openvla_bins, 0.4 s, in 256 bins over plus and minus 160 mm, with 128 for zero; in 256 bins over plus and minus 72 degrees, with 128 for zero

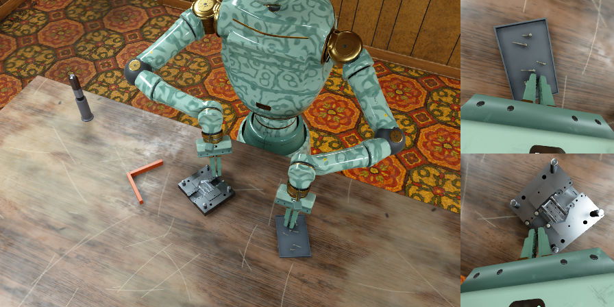R -46 62 1547, 8 89 45, -99 14 -9, 6. L 187 218 1447, -12 84 53, -92 -29 25, 7. Base. Camera 1279, -2 -63 -77

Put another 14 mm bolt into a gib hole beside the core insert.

128 129 128 128 128 128 0 128 129 129 128 128 128 1 128 128 128
